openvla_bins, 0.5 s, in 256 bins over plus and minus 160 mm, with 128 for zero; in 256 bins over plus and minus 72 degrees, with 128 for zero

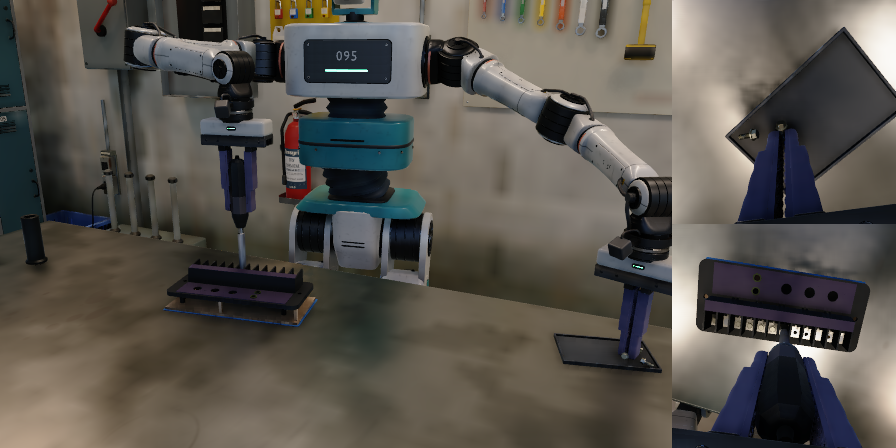R -188 -39 1139, 0 96 30, -97 -7 24, 33. L 485 206 958, 0 96 30, -71 -21 68, 4. Base. Camera 495, 0 -96 -29

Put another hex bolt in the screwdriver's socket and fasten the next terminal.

128 123 126 128 128 128 0 128 128 128 128 128 128 0 128 128 128
